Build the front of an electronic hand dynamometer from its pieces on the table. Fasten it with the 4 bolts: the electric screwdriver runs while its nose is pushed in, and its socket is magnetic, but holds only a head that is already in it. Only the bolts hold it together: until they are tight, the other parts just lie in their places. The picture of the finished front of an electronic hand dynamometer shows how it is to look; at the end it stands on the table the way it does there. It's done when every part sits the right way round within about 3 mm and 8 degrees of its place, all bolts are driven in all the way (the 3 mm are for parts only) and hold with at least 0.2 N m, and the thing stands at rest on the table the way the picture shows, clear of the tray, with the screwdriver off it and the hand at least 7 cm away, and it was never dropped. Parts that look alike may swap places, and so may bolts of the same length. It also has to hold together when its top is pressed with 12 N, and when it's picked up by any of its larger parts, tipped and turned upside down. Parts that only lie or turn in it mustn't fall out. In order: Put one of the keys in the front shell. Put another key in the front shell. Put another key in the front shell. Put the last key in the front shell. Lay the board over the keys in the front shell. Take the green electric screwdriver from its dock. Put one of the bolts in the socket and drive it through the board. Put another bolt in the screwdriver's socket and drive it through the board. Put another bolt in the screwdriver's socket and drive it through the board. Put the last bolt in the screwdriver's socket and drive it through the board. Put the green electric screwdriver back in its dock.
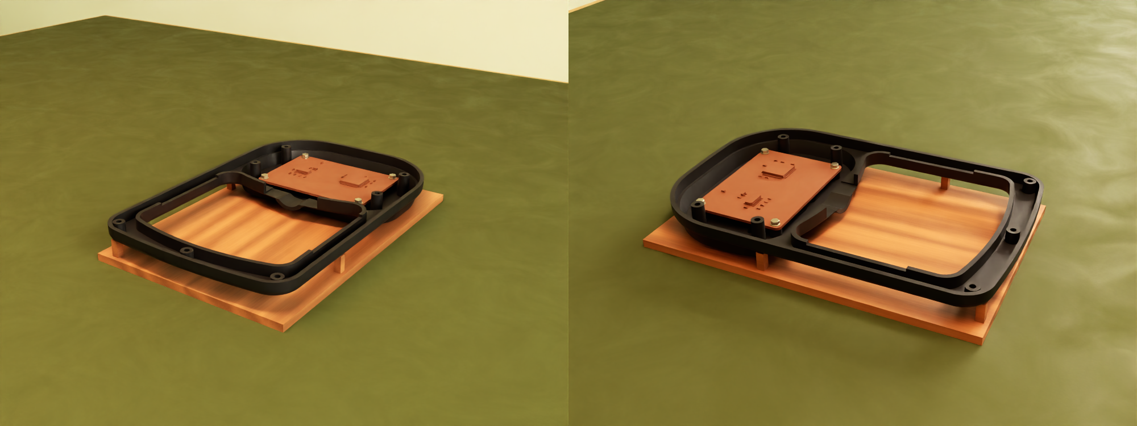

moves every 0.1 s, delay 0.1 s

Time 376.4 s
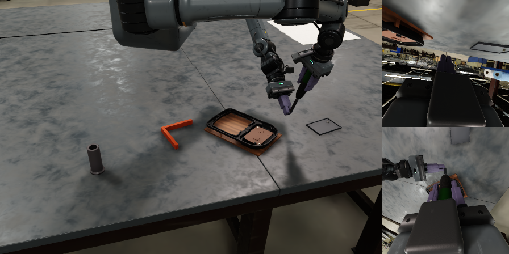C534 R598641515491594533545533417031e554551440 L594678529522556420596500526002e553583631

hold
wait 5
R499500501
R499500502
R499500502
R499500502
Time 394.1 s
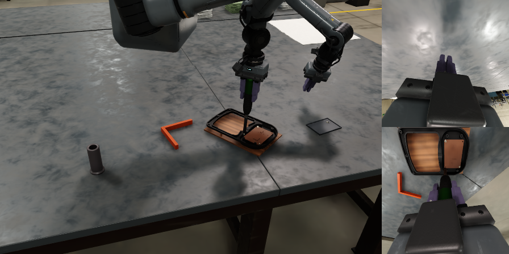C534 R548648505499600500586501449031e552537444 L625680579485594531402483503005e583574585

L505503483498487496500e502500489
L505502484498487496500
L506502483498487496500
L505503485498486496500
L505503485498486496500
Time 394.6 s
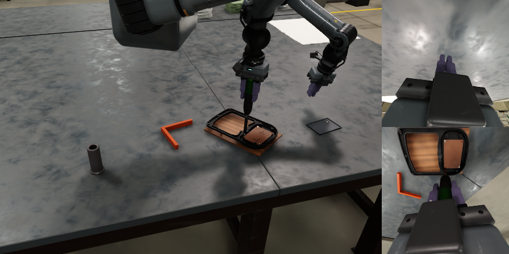C534 R548648505499600500586500449031e552536444 L628681570485596524403490478005e583575580

L506503485498487496500
L506502485498487496500
L505502486498487497500
L503502491499492498500
hold
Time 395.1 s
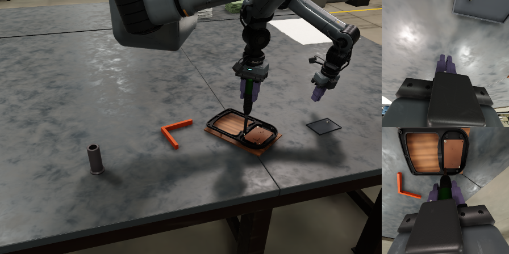C534 R548648505499600500586500449031e552536444 L631683562486598517411495455005e583578577

hold
hold
hold
L501500497499498499500
L503501491499493498500
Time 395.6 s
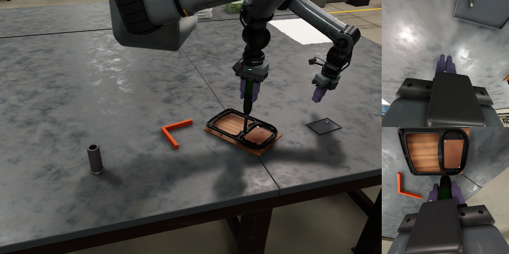C534 R548648505499600500586500449031e552536444 L631683562487598516411495454005e583578578

L505503487499488497500
L506503485498487496500
L506503486498487496500
L506503486498486496500
L507503484498486496500
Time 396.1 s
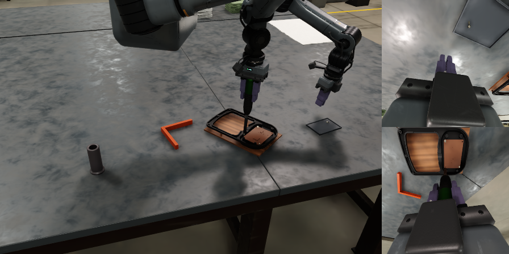C534 R548648505499600500586500449031e552536444 L634684554490599510423499436005e583580575

L507503484498487496500
L506504484498487496500
L505503485498487496500
L506502486498487496500
L507502485498487496500
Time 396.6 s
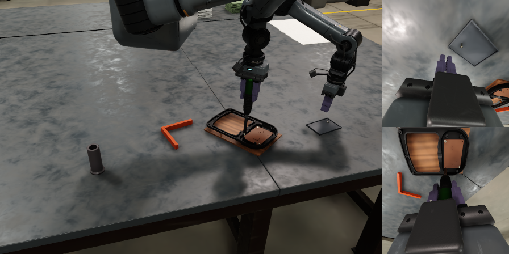C534 R548648505499600500586500449031e552536444 L637686546495600504442501418005e582583573

L506503485498486496500
L506503485498486496500
L506503486498487496500
L506502486498488496500
L505502489499490497500
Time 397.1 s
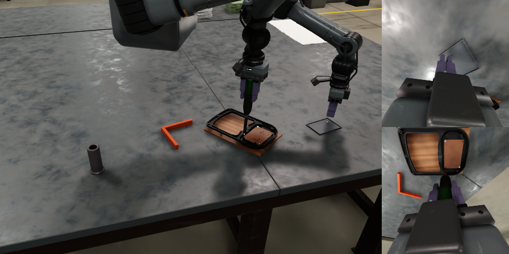C534 R548648505499600500586500449031e552536444 L640687538502600500465501406005e581585571

L504502492499493498500
L503501494499496498500
L501500498500498499500
hold
hold
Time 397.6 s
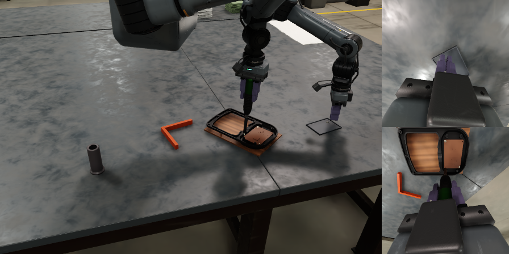C534 R548648505499600500586500449031e552536444 L642688534505600500475501403005e581586569

hold
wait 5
R500501500
R501504500
R501506501
R500505501
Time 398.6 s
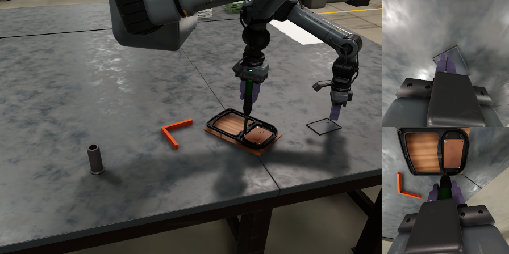C534 R549649505499600500586500449031e553538444 L642688534505600499475501403005e581586570

R500503500
R501501499
R501501499
R501502500
hold
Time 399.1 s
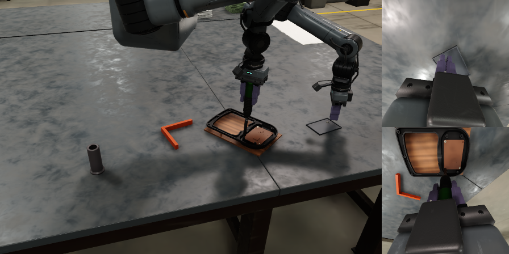C534 R549651505499600500586500449031e553539445 L642688534506600499475501403005e581586570

R500500500
hold
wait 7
R500500500
R500501500
R500502500
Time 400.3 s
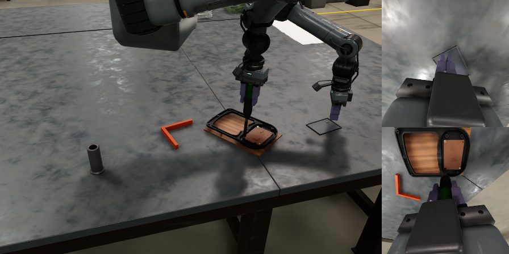C534 R549652505499600500586500449031e553540445 L642688534505600499475501403005e581586570

R499502499
R499502499
R499504499
R499504500
R499504500 L500500500
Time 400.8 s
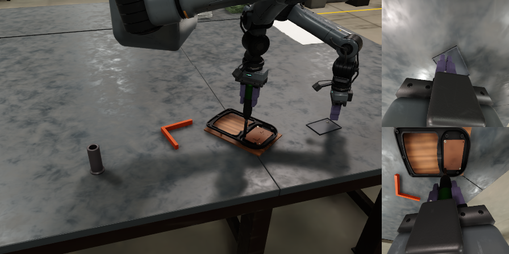C534 R548653505500600500586500449031e553540445 L642688534506600499475501403005e581586570

R499504499
hold
hold
hold
hold
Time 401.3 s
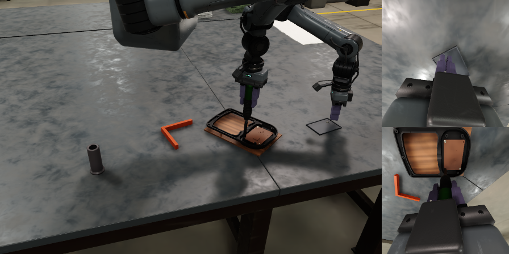C534 R548653505500600500586500449031e553541445 L642688534506600499475501403005e581586569

hold
R499504499
hold
hold
hold
